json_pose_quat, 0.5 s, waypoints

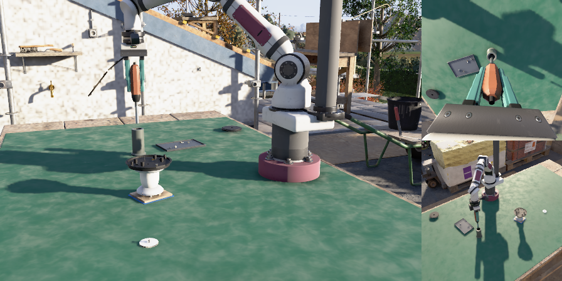R 358 -343 217, 0 -1 -100, 98 -22 0, 29. Camera 615 1044 391, -33 -91 -24, -94 34 -1
{"arm": {"position": [0.358, -0.343, 0.217], "rotation": [0.002, 0.780, 0.626, -0.003], "gripper": 0.029}}

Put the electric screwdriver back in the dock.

{"arm": {"position": [0.358, -0.342, 0.196], "gripper": 0.000}}
